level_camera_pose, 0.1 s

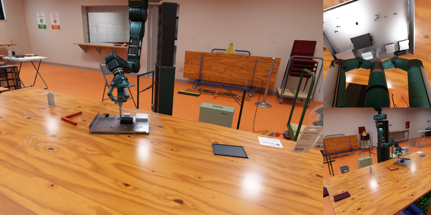R -223 370 1110, -1 100 -1, -75 0 67, 24, tips 0 -21 136, 18 11 136, -16 9 136. Base. Camera 494, 2 34 94, 100 -5 0
R444593528499600499425500567024t500500500i500500500m500500500 B500500500

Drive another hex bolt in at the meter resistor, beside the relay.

R444593527499600500426500567009t500513492i479488482m519489483
